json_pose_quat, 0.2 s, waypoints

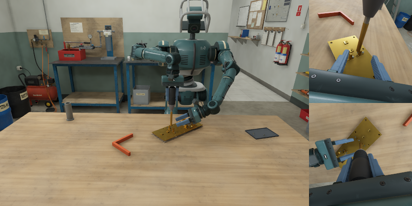R 559 -184 971, 1 0 -100, 5 -100 0, 37. L 553 -143 829, -4 -90 -44, -100 4 0, 56. Base. Camera 1585 -283 1347, -93 1 -37, 0 100 0
{"right": {"position": [0.559, -0.184, 0.971], "rotation": [0.002, -1.000, -0.024, -0.007], "gripper": 0.037}, "left": {"position": [0.553, -0.143, 0.829], "rotation": [0.384, 0.588, -0.611, 0.366], "gripper": 0.056}, "base": [0.000, 0.000, 0.000]}

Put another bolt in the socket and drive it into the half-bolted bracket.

{"right": {"position": [0.559, -0.183, 0.961], "gripper": 0.027}, "left": {"position": [0.552, -0.143, 0.829]}}
